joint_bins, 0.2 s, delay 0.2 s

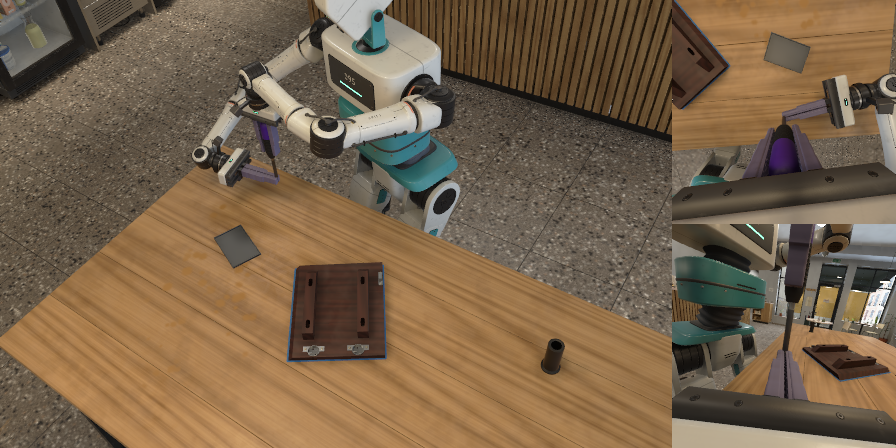R joints 46 39 -66 60 145 -99 68, 380 -128 134, -50 86 -8, 87 50 0, 2. L joints 96 -8 -81 81 -85 98 -69, 375 -120 260, 0 0 -100, 37 -93 1, 31. Torso joints 373. Base. Camera 974 1223 1479, -34 -59 -74, -80 59 -10

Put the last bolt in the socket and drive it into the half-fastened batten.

128 128 128 128 128 128 128 2 128 128 128 127 128 128 128 47 128 128 128 128
